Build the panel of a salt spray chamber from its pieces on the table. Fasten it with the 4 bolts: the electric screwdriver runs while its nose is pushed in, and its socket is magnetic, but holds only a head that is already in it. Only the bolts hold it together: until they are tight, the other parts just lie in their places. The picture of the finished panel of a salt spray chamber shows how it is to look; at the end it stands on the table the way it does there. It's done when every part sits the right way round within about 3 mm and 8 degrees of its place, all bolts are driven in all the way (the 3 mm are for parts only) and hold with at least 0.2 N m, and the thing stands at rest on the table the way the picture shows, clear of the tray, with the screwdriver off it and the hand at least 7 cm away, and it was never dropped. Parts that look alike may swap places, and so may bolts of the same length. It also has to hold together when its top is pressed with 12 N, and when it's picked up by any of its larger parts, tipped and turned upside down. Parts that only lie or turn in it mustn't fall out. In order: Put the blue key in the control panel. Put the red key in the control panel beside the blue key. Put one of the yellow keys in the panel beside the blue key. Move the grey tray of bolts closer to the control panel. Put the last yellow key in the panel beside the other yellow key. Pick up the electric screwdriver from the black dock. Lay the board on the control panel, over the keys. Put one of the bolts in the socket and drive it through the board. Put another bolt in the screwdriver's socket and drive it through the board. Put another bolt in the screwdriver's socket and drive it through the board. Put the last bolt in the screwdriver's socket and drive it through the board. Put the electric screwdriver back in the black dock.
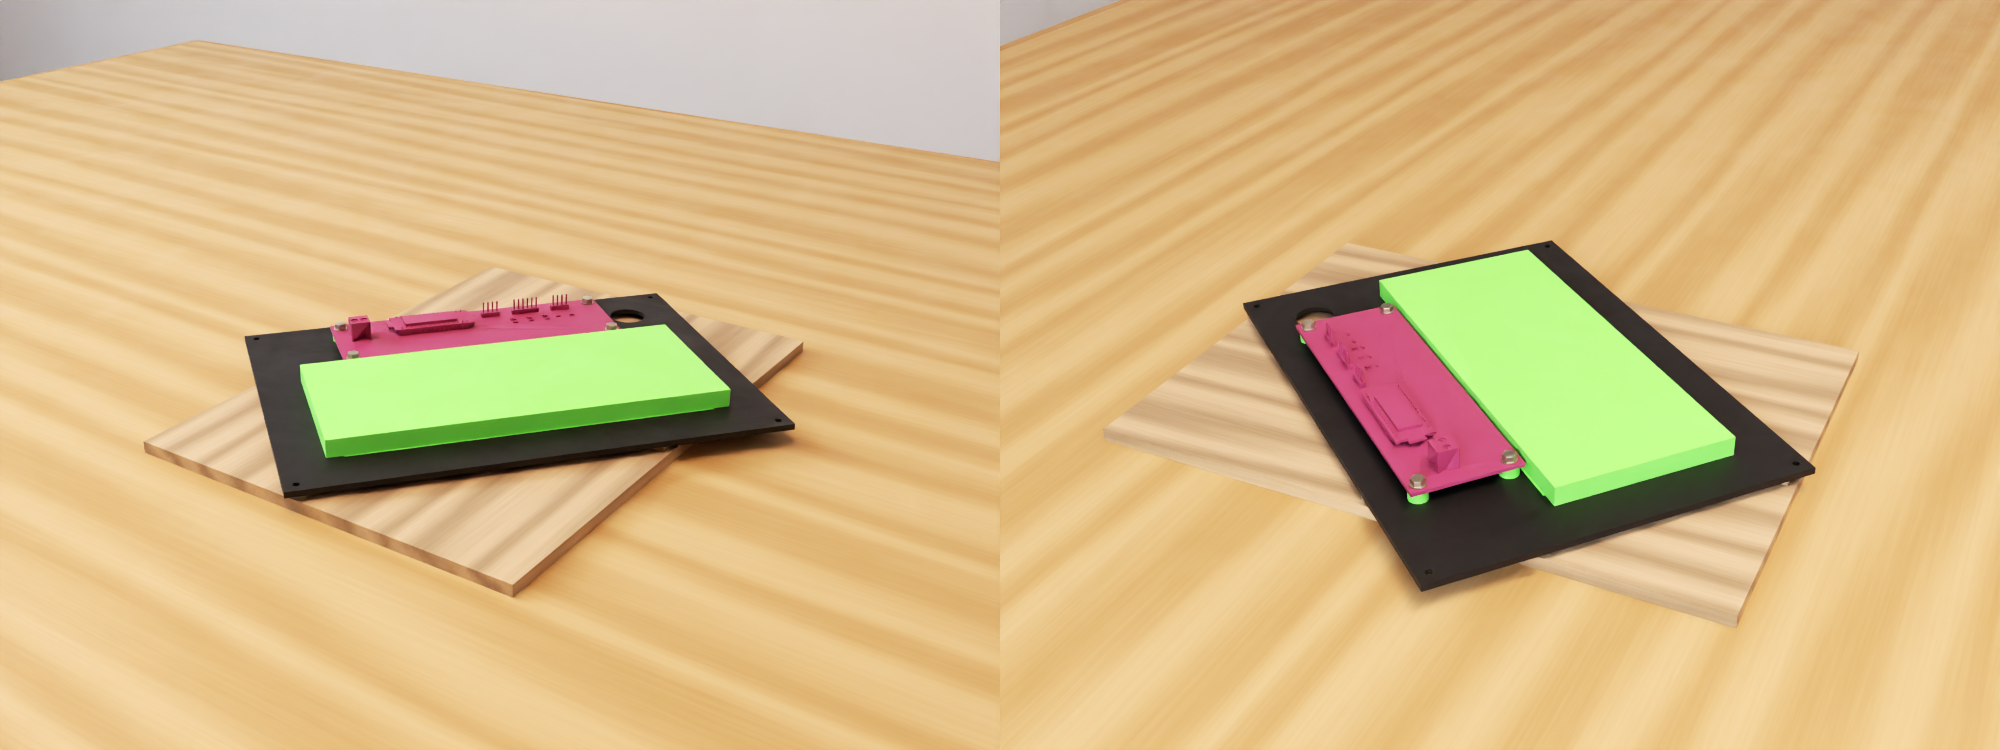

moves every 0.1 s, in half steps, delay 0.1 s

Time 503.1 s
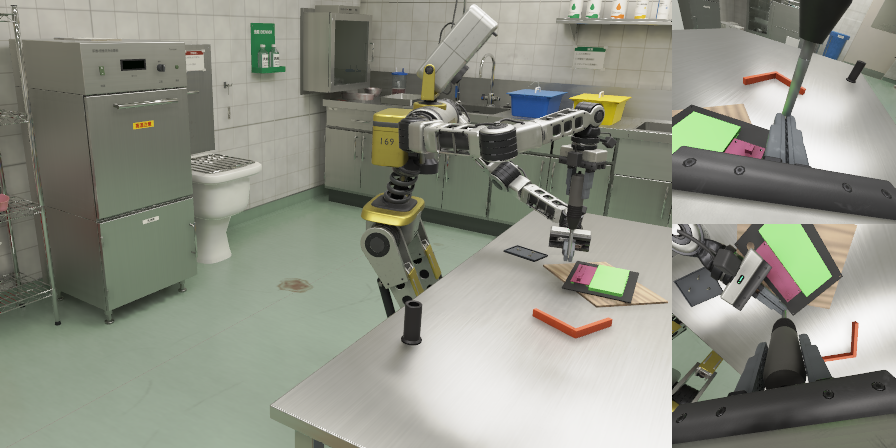C519 R666608641501600499555499417037e602568611 L667653640466523409406500535001e648621749

hold
hold
hold
hold
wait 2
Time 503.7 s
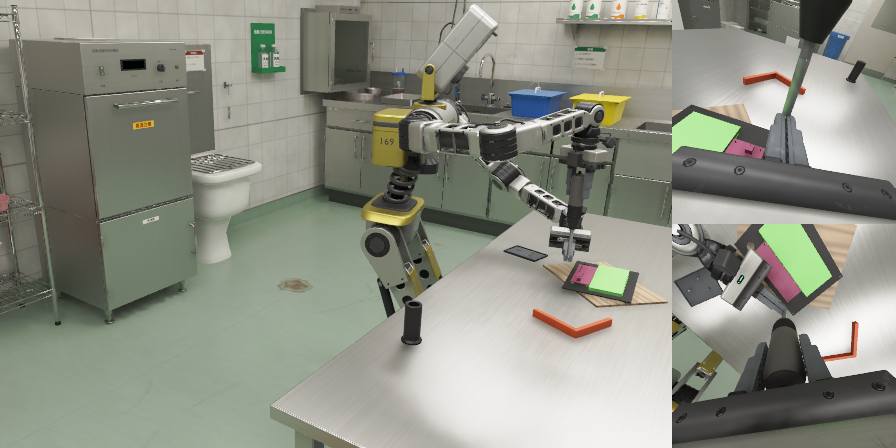C519 R666608641501600499555499417037e602568611 L667653640466523409406500535001e648621749

hold
hold
hold
hold
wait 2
